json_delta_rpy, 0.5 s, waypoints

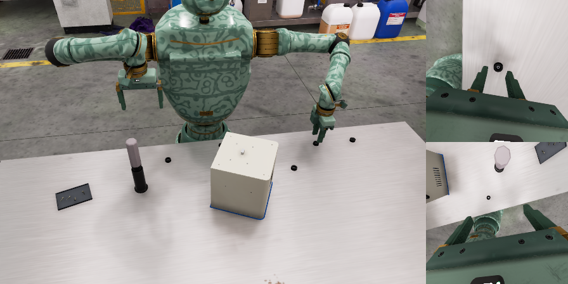R 416 -223 1049, 0 0 -100, 0 -100 0, 110. L 335 442 803, -1 -1 -100, 100 7 -1, 40. Base. Camera 1318 -66 1667, -75 6 -66, 8 100 0

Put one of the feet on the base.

{"right": {"position": {"x": 0.2, "y": 0.0, "z": 0.1}}, "left": {"position": {"x": 2.2, "y": 2.3, "z": -26.9}, "rotation": {"roll": -0.1, "pitch": -0.1, "yaw": -0.1}}, "base": {"forward": 0.0, "left": -0.1, "turn_left": 0.0}}
